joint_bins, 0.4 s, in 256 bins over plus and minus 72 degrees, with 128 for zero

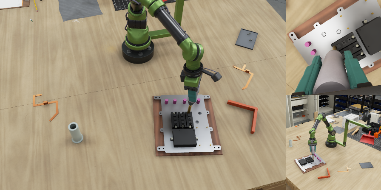R joints 19 29 42 91 -34 69 129, 455 120 171, 10 14 -98, 83 -56 1, 40. Camera 1047 -240 1033, -59 15 -79, 24 97 0

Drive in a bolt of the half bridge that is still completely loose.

129 124 128 122 128 139 121 82
